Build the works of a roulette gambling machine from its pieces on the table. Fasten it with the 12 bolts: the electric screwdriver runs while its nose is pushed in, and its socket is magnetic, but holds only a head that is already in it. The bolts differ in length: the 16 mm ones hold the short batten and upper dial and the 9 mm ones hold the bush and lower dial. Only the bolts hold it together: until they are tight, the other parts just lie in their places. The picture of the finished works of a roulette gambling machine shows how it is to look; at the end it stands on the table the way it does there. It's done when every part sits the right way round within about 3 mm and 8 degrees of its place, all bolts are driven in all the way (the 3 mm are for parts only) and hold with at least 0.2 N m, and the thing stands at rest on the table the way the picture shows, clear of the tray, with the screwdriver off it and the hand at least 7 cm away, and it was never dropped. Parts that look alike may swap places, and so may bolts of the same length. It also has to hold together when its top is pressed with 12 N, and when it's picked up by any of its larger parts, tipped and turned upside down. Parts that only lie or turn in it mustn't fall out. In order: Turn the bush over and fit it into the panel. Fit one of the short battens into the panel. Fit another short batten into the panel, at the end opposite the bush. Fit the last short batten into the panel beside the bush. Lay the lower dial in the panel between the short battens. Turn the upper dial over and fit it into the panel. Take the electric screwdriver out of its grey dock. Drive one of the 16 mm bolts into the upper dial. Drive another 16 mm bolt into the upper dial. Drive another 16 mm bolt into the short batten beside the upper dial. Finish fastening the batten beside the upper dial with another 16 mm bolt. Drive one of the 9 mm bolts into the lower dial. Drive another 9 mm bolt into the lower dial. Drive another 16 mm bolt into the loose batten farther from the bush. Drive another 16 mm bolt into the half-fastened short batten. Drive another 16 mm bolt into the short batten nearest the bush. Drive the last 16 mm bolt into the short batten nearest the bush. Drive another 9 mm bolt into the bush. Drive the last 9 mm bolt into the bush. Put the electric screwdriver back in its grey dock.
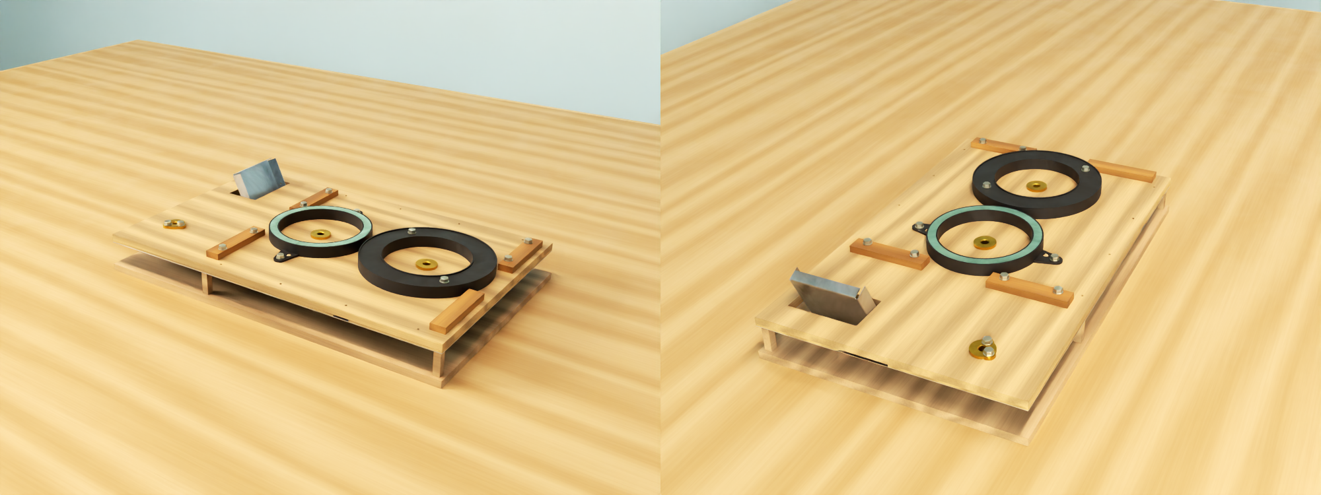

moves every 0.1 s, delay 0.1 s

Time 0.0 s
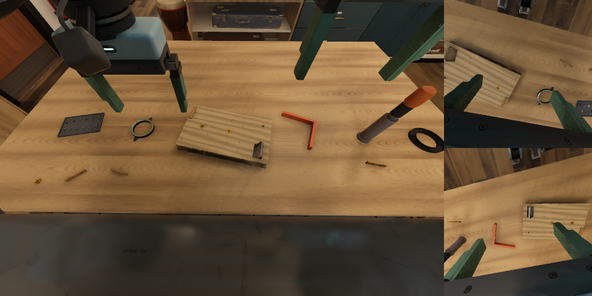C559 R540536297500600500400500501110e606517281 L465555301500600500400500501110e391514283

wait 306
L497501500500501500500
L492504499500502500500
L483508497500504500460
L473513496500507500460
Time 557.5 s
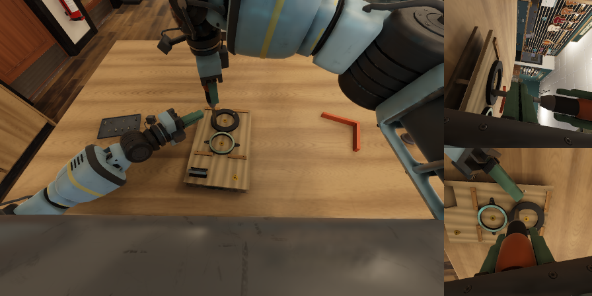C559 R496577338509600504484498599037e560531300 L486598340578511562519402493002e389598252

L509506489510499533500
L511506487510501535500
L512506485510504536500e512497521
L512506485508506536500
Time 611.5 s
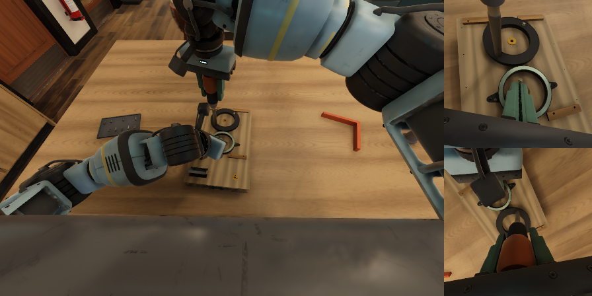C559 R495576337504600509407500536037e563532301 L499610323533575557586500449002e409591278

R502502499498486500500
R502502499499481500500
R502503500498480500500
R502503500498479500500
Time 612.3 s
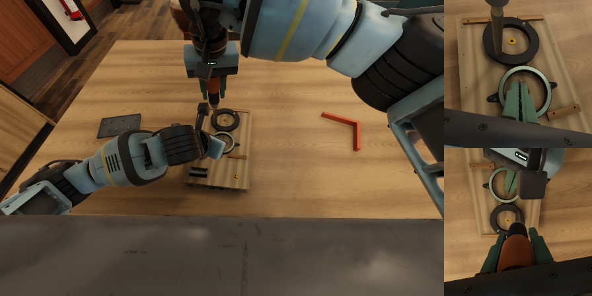C559 R496576337500600509402501481036e567533301 L499610323533575557586500449002e409591279

R502502500498492501500
hold
hold
R501503501
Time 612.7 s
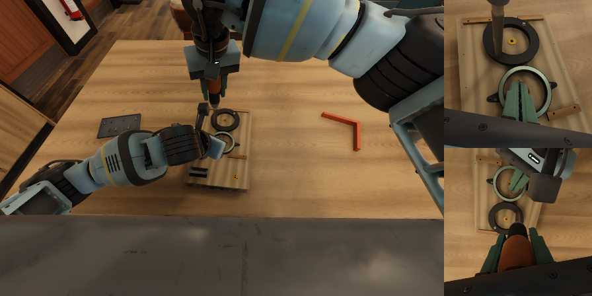C559 R496576337499600509403501474037e567533301 L499610323533575557586500449002e409591278

hold
hold
R502502501
hold
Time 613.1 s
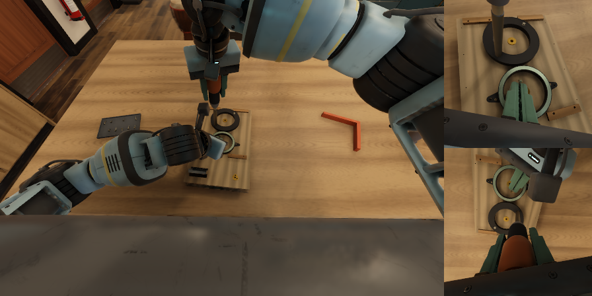C559 R496576337499600509403501474037e567533301 L499610323533575557586500449002e409591279

hold
R501503501
R501502501
hold
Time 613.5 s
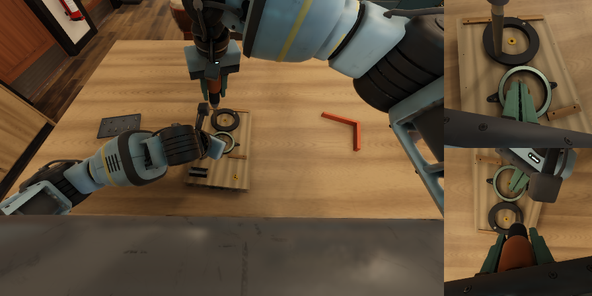C559 R496576337499600510403501474037e567533301 L499610323533575557586500449002e409591279

hold
R501503501
hold
R501502501498499500500
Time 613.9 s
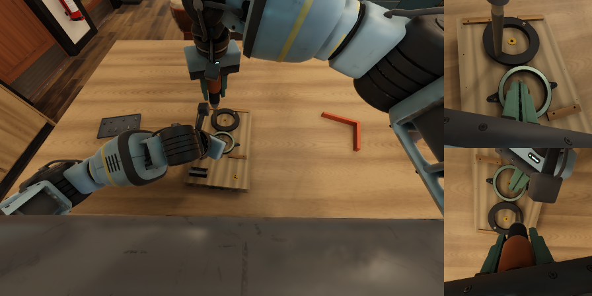C559 R496576337498600509403501474037e567533301 L499610323533575557586500450002e409591279

R502503500499492500500
R503502500499484501500
R503502501498481500500
R503501502498480500500
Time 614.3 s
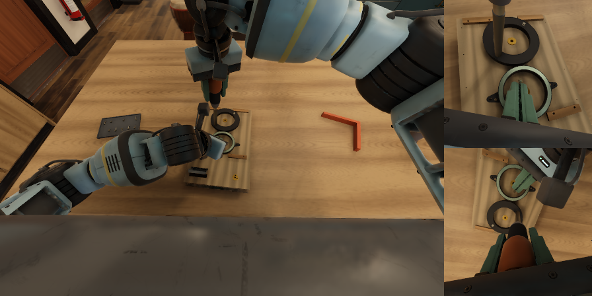C559 R497576337497600509410502456037e568533301 L499610323533575557586500449002e409591279

R503501503498479500500
R503502502499479500500
R504502502499479500500
R504501502498481501500
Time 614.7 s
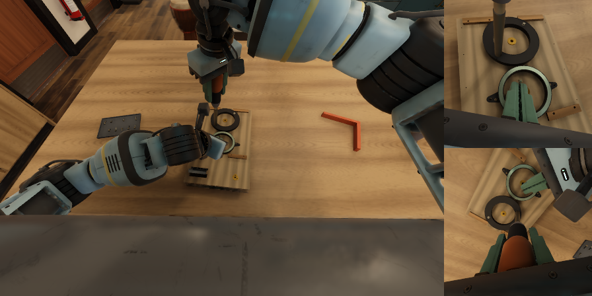C559 R497576337495600508429502430036e569534301 L499610323533575557586500449002e409591279

R504501502498488500500
R503501502
hold
hold
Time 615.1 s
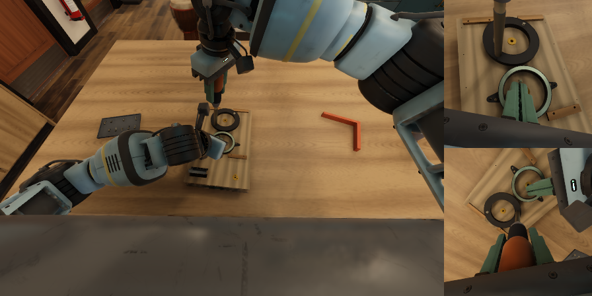C559 R497576337495600507437502422036e570534301 L499610323533575557586500449002e409591279

R503501502498500501500
hold
hold
hold
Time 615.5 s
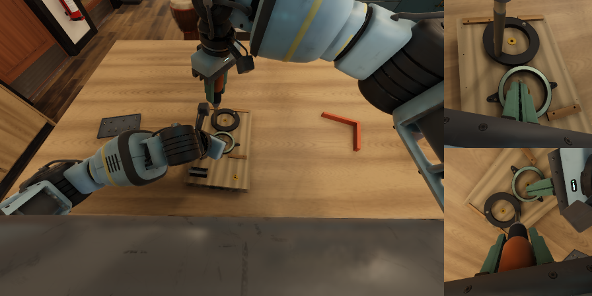C559 R497576337494600508437502422037e570534301 L499610323533575557586500449002e409591279

hold
hold
hold
hold
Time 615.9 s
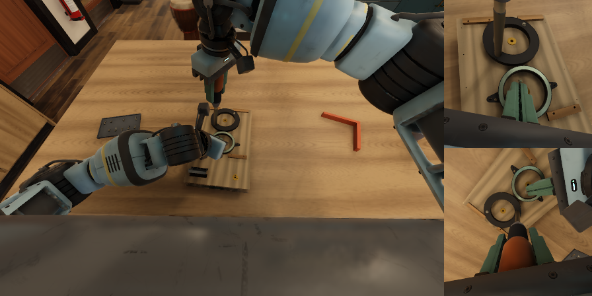C559 R497576337494600507437502422037e570534301 L499610323533575557586500449002e409591279

hold
hold
hold
hold
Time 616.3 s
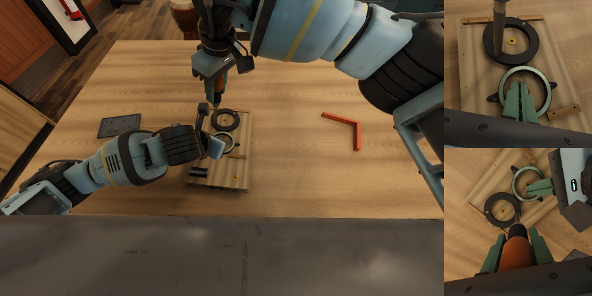C559 R497576337494600507437502422037e570534301 L499610323533575557586500449002e409591279

hold
hold
hold
hold
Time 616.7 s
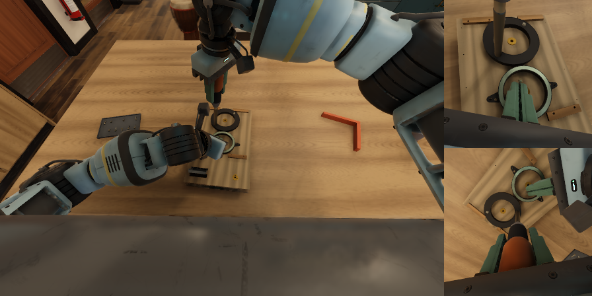C559 R498576337494600507437502422036e570534301 L499610323533575557586500449002e409591279

R502502502
R502501502
hold
hold
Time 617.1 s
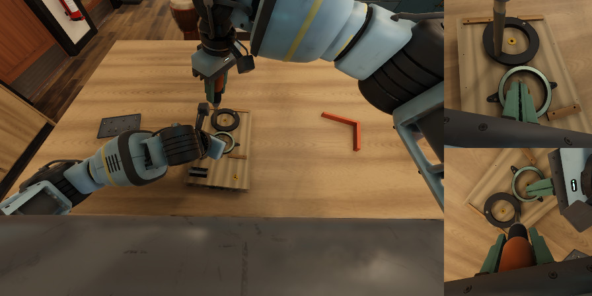C559 R498576337494600507437501422037e570534301 L499610323533575557586500449002e409591279

hold
hold
hold
hold
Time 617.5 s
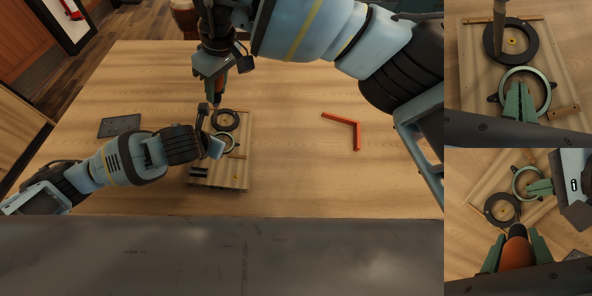C559 R497576337494600507437501422037e570534301 L499610323533575557586500449002e409591279

hold
hold
hold
hold
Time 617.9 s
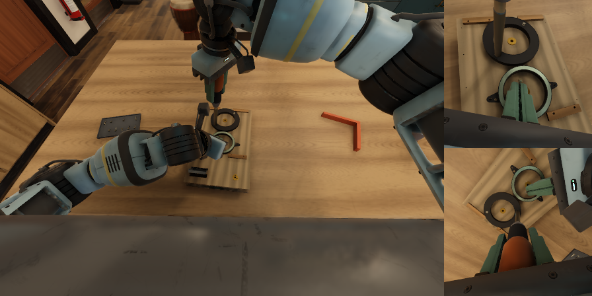C559 R497576337493600507437501422037e570534301 L499610323533575557586500449002e409591279

hold
R502501501
hold
R502502501
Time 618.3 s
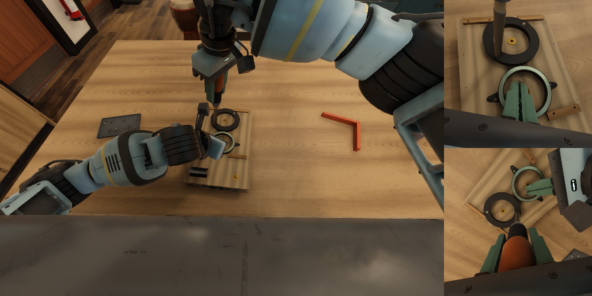C559 R498576337493600506437501422036e570534301 L499610323533575557586500449002e409591279

R502501501
hold
R502501502
hold
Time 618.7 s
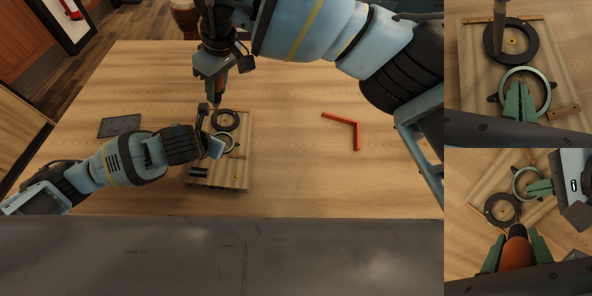C559 R498576337493600507437501422037e570534301 L499610323533575557586500449002e409591279

hold
R502502501
R502501501
hold
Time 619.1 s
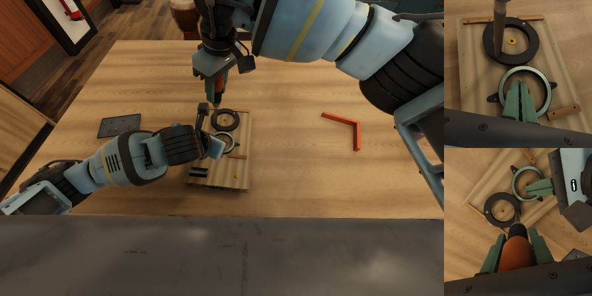C559 R498576337493600506437501422036e570534301 L499610323533575557586500449002e409591279

hold
hold
hold
R501502501
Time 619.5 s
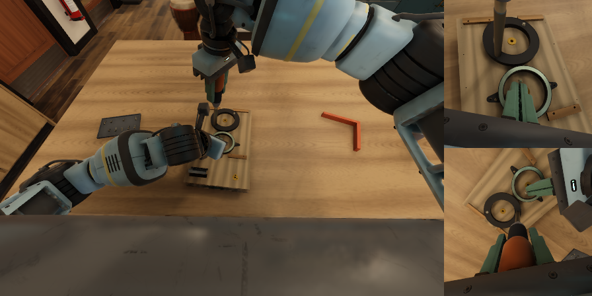C559 R498576337493600507437501422036e570534301 L499610323533575557586500449002e409591279

hold
hold
hold
hold
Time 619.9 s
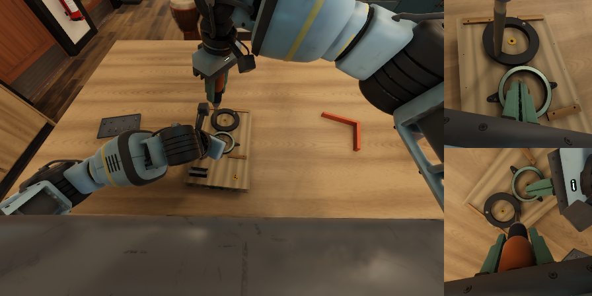C559 R498576337493600506437501422037e570534301 L499610323533575557586500450002e409591279

R502502502498502499500
R503502503497508500500
R503503504495514502500
R503503505494517502500
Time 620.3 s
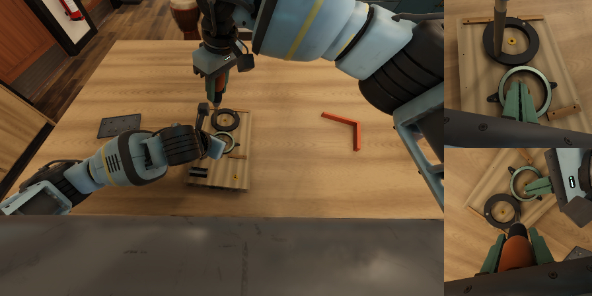C559 R498576338492600505429498430037e570535301 L499610323533575557586500450002e409591279

R503503506492517501500
R502502507491517500500
R501502508491517500500
R500502509491517499500
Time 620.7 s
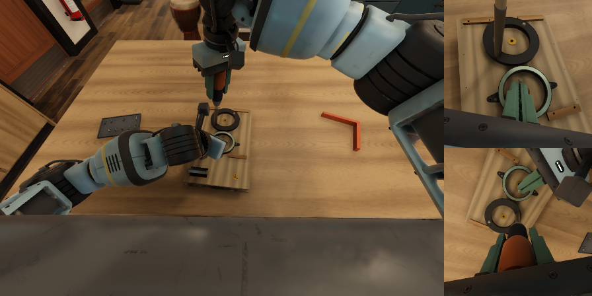C559 R493575340493600500413494451037e562534301 L494609324534575557586500449002e403590280

R500502509491517499500
R499502509492518498500
R498503510493518496500
R497503509494518495500
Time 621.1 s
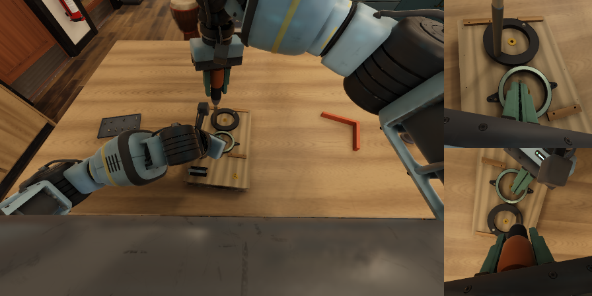C559 R492575341496600494403495476037e557533302 L494608324534575557586500449002e403590281

R497504509495518495500
R496503508497517493500
R495503507499517492500
R495503506500518492500
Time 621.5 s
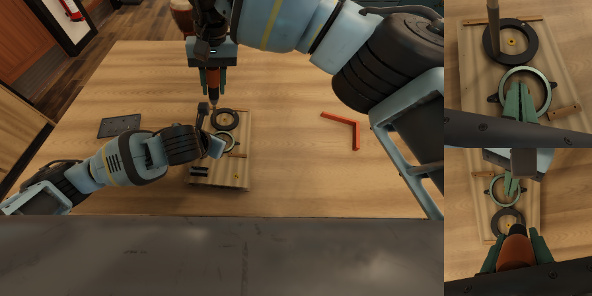C559 R490575341501600493400501501037e552532301 L494608324534575558586500449002e403590281

R495502506501518492500
R496502505503518492500
R497503503504518493500
R498504502505518494500
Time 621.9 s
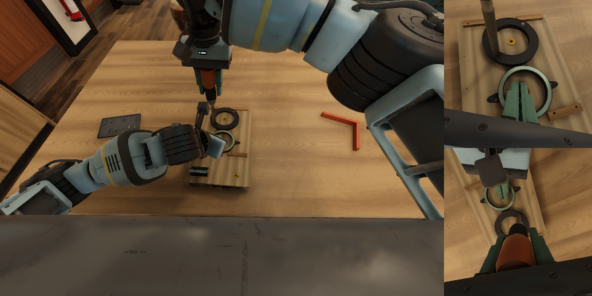C559 R489575340504600496404505527037e551531301 L494608324534574558586500449002e403590281

R498503501505518495500
R498503501505518496500
R499503501506518497500
R500503500506517498500
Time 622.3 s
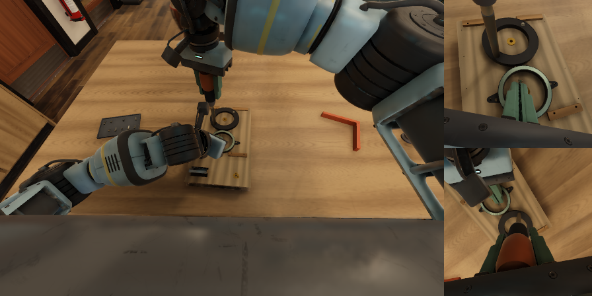C559 R489575339505600503414503552037e554530301 L494608324534575557586500449002e403590280

R501503499505517499500
R501503498504517501500
R501502497503517502500
R502501497502517503500
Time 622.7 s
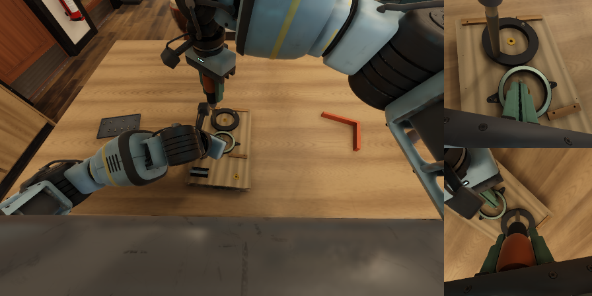C559 R496576337501600509430495571037e565532301 L499610323533575557586500450002e408591278

R502502498501517504500
R502502499500517505500e510500499
R503502500498517506500 Le499500498
R503502502497517507500
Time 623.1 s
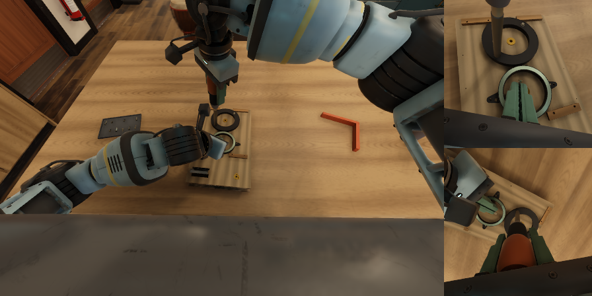C559 R497575342497600509451490587036e569532305 L499609328534575557586499449002e407589284

R503501503497515506500
R501500502498509504500
hold
hold
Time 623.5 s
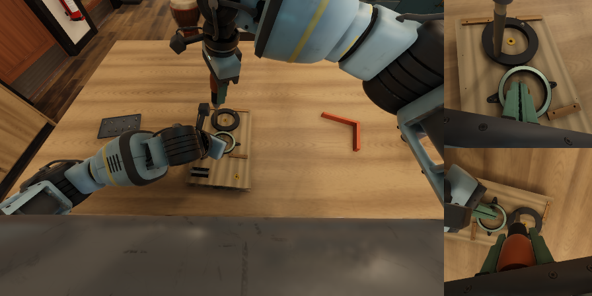C559 R499577337493599507465491593036e572534301 L500610323534575557586499449002e409591278

hold
hold
R500502501
hold
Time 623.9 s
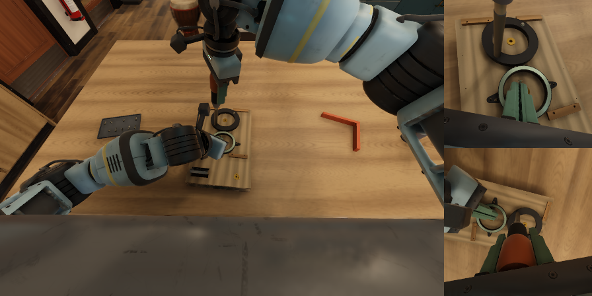C559 R499577337492599506464491593037e572535301 L500610323534575557586499449002e409591278

hold
R501501501
hold
hold
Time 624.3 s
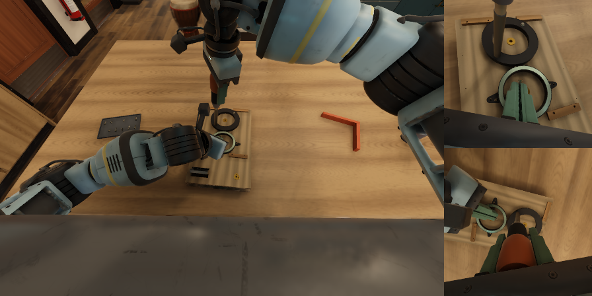C559 R499577337491599507464490593037e572535301 L500610323534575557586500449002e409591278

hold
hold
hold
hold
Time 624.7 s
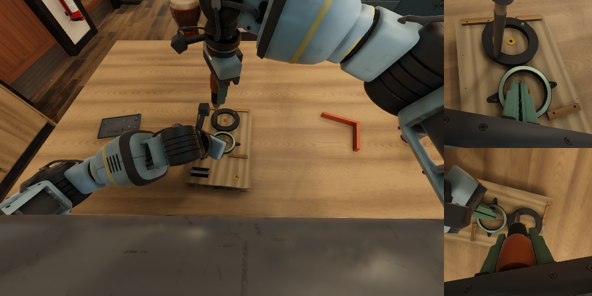C559 R499577337491599507464491593036e572535301 L500610323534575557586500449002e409591278

hold
hold
hold
hold
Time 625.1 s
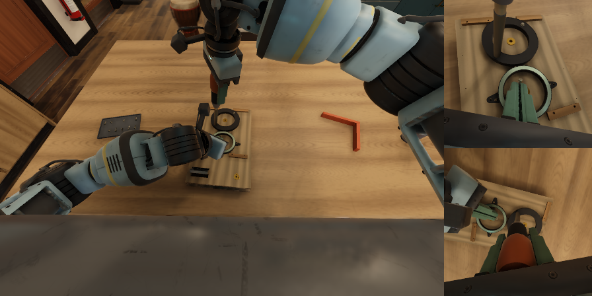C559 R499577337491599507464490593037e572535301 L500610323534575557586500449002e409591278

hold
hold
hold
hold
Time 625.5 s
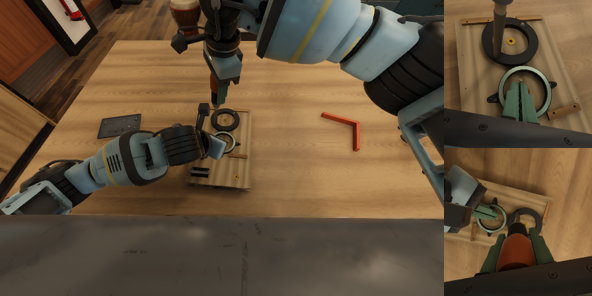C559 R499577337491599507464490593037e572535301 L500610323534575557586500449002e409591278

R500502501
R500501501
hold
hold
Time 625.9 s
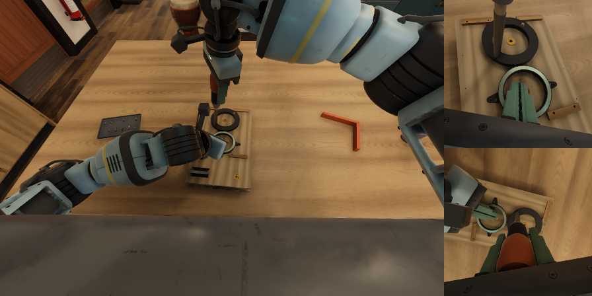C559 R499577337492599507464490593037e573535301 L500610323534575557586500449002e409591278

hold
hold
hold
hold
